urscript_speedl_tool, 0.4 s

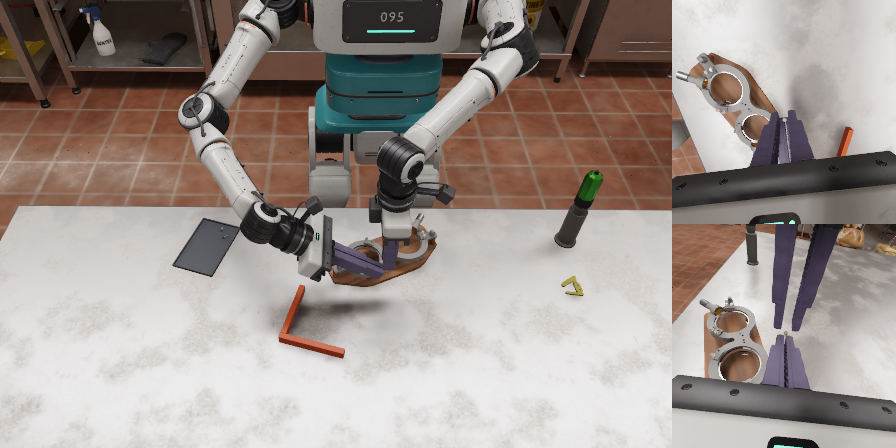R 85 903 690, 85 53 -1, -1 0 -100, 2. L 107 870 690, 0 100 0, 0 0 -100, 14. Base. Camera 984, 0 74 67, 100 0 0

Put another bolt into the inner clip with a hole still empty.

speedl(in_tool([0.000, 0.000, 0.000, 0.00, 0.00, 0.00]), a=5) # right
rq_move(255) # right
speedl(in_tool([0.002, 0.004, 0.024, 0.00, 0.00, 0.00]), a=5) # left
rq_move(227) # left
set_base([0.000, 0.000, 0.000])
